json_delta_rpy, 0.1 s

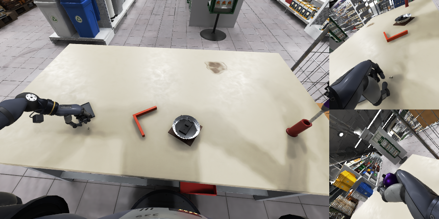R 515 -507 1047, 48 88 -2, 88 -48 2, 0, tips 33 59 106, 20 36 73, 5 35 71, -9 32 64, -21 30 61. L 447 420 776, -17 -14 -97, -64 77 0, 2, tips 18 -34 107, 18 -60 108, 6 -43 74, -10 -40 66, -21 -39 60. Base. Camera 124 4 1359, 60 4 -80, 7 -100 0

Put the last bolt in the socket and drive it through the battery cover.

{"right": {"position": {"x": 1.5, "y": 19.0, "z": 7.9}, "rotation": {"roll": 2.0, "pitch": -0.1, "yaw": 1.4}}}
